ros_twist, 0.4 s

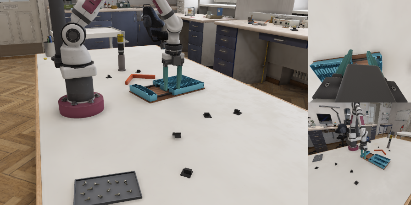R 358 -65 829, -1 1 -100, -100 3 1, 45. Camera -107 -1009 1186, 35 86 -38, 93 -38 0

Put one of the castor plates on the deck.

twist: {linear: {x: 0.096, y: -0.198, z: 0.008}, angular: {x: 0.00, y: 0.00, z: -0.38}}
gripper: {position: 0.042}
